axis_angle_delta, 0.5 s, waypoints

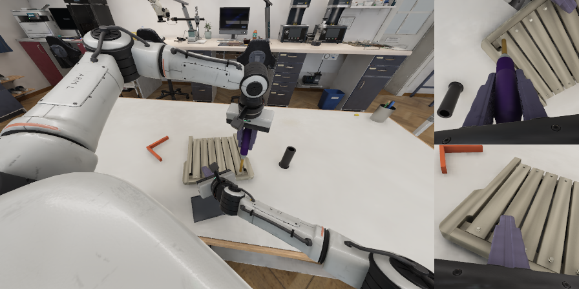R 410 337 803, 39 78 -49, 89 -45 0, 0. L 516 216 943, 23 7 -97, -27 96 1, 30. Base. Head 38 42. Camera 133 50 1307, 58 46 -67, 62 -78 0

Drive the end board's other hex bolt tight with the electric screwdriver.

right position: 0.2 -0.4 -1.7; rotation: -0.84 0.50 -0.22 2.3; gripper: 0.1
left position: 0.0 0.1 -0.8; rotation: -0.76 0.65 -0.01 0.4; gripper: 2.0
base: 0.0 0.0 0.0
head: 0.2 0.0
